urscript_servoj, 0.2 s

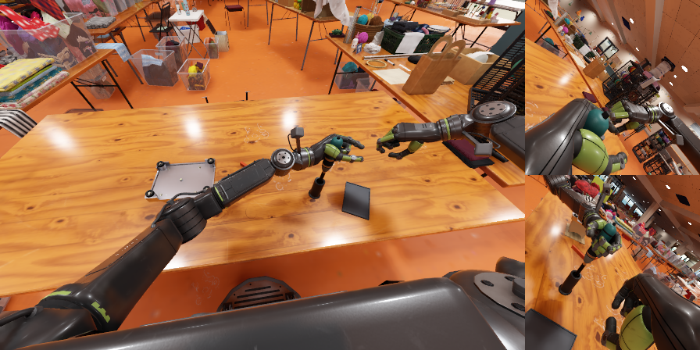R joints 46 82 -46 75 135 -73 -78, 443 -460 203, 12 23 -96, 48 84 26, 5, tips 17 33 106, 18 62 108, 6 44 74, -10 40 66, -21 39 60. L joints 52 -9 -69 68 118 -17 18, 415 -333 259, -50 -87 1, -87 50 -2, 21, tips 15 -22 125, 15 -71 125, 6 -44 74, -10 -37 71, -22 -33 68. Torso joints 409. Base. Head -8 52. Camera 97 -15 611, 61 -8 -79, -14 -99 0
servoj([0.8041, 1.4249, -0.8078, 1.3075, 2.3543, -1.2699, -1.3568]) # right
rq_move(242) # right
set_thumb([0.017, 0.033, 0.106]) # right
set_index([0.018, 0.062, 0.108]) # right
set_middle([0.006, 0.044, 0.074]) # right
set_ring([-0.010, 0.040, 0.066]) # right
set_little([-0.021, 0.039, 0.060]) # right
servoj([0.9112, -0.1490, -1.2011, 1.1855, 2.0516, -0.3013, 0.3126]) # left
rq_move(199) # left
set_thumb([0.015, -0.022, 0.125]) # left
set_index([0.015, -0.071, 0.125]) # left
set_middle([0.006, -0.044, 0.074]) # left
set_ring([-0.010, -0.037, 0.071]) # left
set_little([-0.022, -0.033, 0.068]) # left
set_torso([0.409])
set_base([0.000, 0.000, 0.0000])
set_head([-0.1359, 0.9037])

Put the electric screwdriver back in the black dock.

servoj([0.8050, 1.4256, -0.8073, 1.3083, 2.3540, -1.2707, -1.3553]) # right
rq_move(241) # right
servoj([0.9135, -0.1513, -1.2122, 1.1721, 2.0855, -0.2994, 0.2783]) # left
rq_move(201) # left
set_thumb([0.016, -0.022, 0.125]) # left
set_middle([0.006, -0.044, 0.072]) # left
set_ring([-0.010, -0.042, 0.060]) # left
set_little([-0.022, -0.041, 0.052]) # left
set_base([0.000, 0.000, 0.0002])
